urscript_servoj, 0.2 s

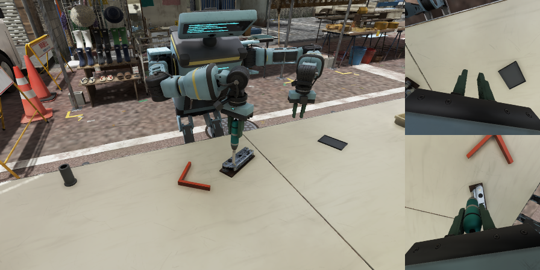R joints 122 14 -79 70 88 -102 116, 595 -74 964, 0 0 -100, -87 -49 0, 31. L joints 128 67 -99 116 92 -87 -157, 454 335 892, 1 0 -100, 43 90 0, 24. Torso joints 364. Base. Camera 1265 -419 1413, -81 26 -52, 32 95 -3
servoj([2.1296, 0.2482, -1.3749, 1.2235, 1.5307, -1.7728, 2.0328]) # right
rq_move(183) # right
servoj([2.2408, 1.1655, -1.7251, 2.0241, 1.6090, -1.5246, -2.7360]) # left
rq_move(200) # left
set_torso([0.364])
set_base([0.000, 0.000, 0.0000])

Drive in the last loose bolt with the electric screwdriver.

servoj([2.1242, 0.2408, -1.3726, 1.2276, 1.5323, -1.7714, 2.0447]) # right
rq_move(254) # right
